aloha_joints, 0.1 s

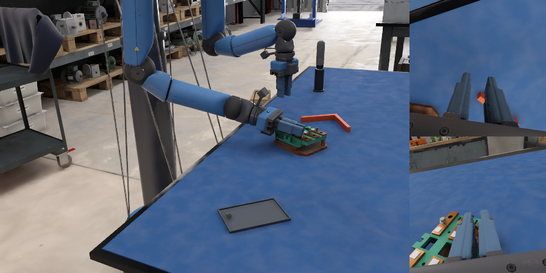R joints -30 -13 83 -101 -29 -71, 507 -91 72, 98 1 -20, 1 -100 2, 11. L joints -9 -10 118 1 -108 -17, 365 168 97, 0 -1 -100, 44 90 -1, 22. Torso joints 716. Base. Camera 852 -1228 559, -47 79 -39, 87 49 -6
[-0.160, -0.168, 2.059, 0.010, -1.889, -0.289, 0.24, -0.524, -0.228, 1.457, -1.763, -0.514, -1.248, 0.11, 0.716, 0.000, 0.000, 0.000]

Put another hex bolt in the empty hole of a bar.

[-0.160, -0.168, 2.059, 0.010, -1.889, -0.289, 0.24, -0.524, -0.225, 1.444, -1.777, -0.516, -1.232, 0.00, 0.716, 0.000, 0.000, 0.000]
